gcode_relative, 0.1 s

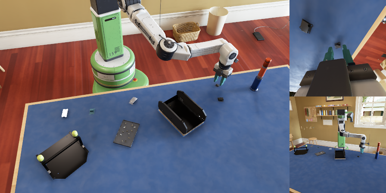R 833 340 799, 0 -1 -100, -98 -22 0, 32. Base. Camera 1489 -558 1819, -57 33 -75, 49 87 0

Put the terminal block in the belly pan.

G91 G1 X0.4 Y0.5 Z-6.2
